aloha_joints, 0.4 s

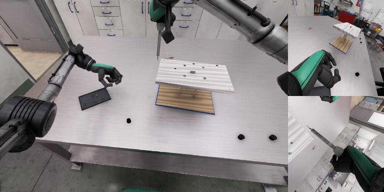R joints 95 17 -66 88 32 -84 -33, 663 -34 339, 71 -58 -41, 47 82 -33, 0, tips 35 64 102, 20 38 67, 5 36 67, -9 33 63, -22 31 60. L joints 64 22 -18 39 84 -104 -28, 558 199 86, -64 -47 -60, -64 76 9, 4, tips 17 -33 106, 18 -61 108, 7 -44 74, -10 -40 66, -21 -40 60. Torso joints 205. Base. Head 6 39. Camera 159 10 489, 65 8 -75, 11 -99 -2
[1.111, 0.392, -0.307, 0.688, 1.472, -1.807, -0.482, 0.04, 0.017, -0.033, 0.106, 0.018, -0.061, 0.108, 0.007, -0.044, 0.074, -0.010, -0.040, 0.066, -0.021, -0.040, 0.060, 1.649, 0.297, -1.145, 1.541, 0.554, -1.462, -0.569, 0.00, 0.035, 0.064, 0.102, 0.020, 0.038, 0.067, 0.005, 0.036, 0.067, -0.009, 0.033, 0.063, -0.022, 0.031, 0.060, 0.205, 0.000, 0.000, 0.000, 0.109, 0.678]

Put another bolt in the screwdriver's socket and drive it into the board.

[1.083, 0.481, -0.337, 0.797, 1.391, -1.756, -0.709, 0.04, 0.017, -0.033, 0.106, 0.018, -0.061, 0.108, 0.007, -0.044, 0.074, -0.010, -0.040, 0.066, -0.021, -0.040, 0.060, 1.600, 0.447, -1.070, 1.528, 0.677, -1.218, -0.810, 0.00, 0.034, 0.065, 0.102, 0.021, 0.044, 0.057, 0.005, 0.044, 0.060, -0.011, 0.044, 0.054, -0.023, 0.042, 0.048, 0.205, 0.000, 0.000, 0.000, 0.111, 0.678]
